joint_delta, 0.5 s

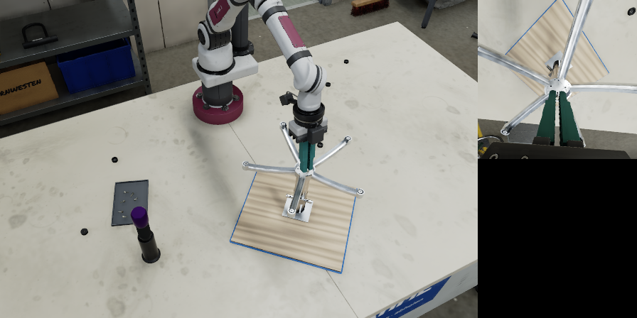R joints -3 32 84 -19 65 -15, 486 27 196, 16 0 -99, -3 100 0, 5. Camera 1041 -421 1014, -59 28 -75, 43 90 0

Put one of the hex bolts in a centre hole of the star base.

R499507505505485505499
